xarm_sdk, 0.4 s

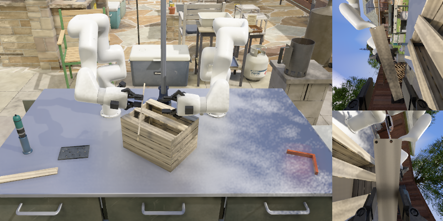R 427 -119 302, -1 99 -16, 27 15 95, 41. L 450 15 293, 0 -100 0, 0 0 -100, 58. Camera 1581 5 976, -85 1 -53, 1 100 0
right.set_servo_cartesian([427.1, -118.7, 302.0, 99.5, -15.8, 177.9])
right.set_gripper_position(396)
left.set_servo_cartesian([450.1, 15.1, 292.8, -90.0, -0.1, -179.8])
left.set_gripper_position(552)

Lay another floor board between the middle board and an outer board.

right.set_servo_cartesian([399.5, -57.4, 297.1, 90.6, -1.2, 180.0])
right.set_gripper_position(312)
left.set_servo_cartesian([450.0, 15.1, 292.9, -89.9, -0.1, -179.8])
